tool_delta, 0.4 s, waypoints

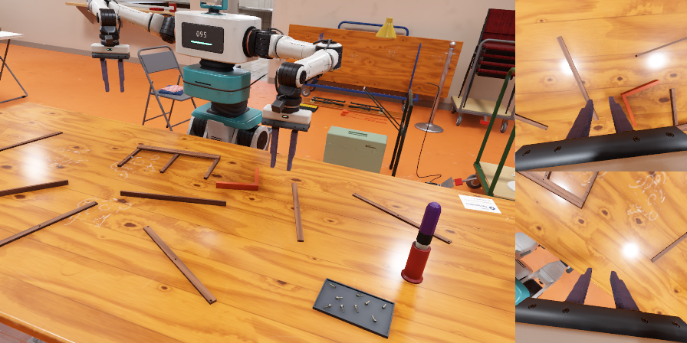R -536 392 1459, 0 100 0, -98 0 -18, 44. L 101 455 985, -1 100 1, -96 -1 27, 37. Base. Camera 570, 3 44 90, 100 -7 0

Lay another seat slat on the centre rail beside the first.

R500500500 L543435517500501472503 B500500500
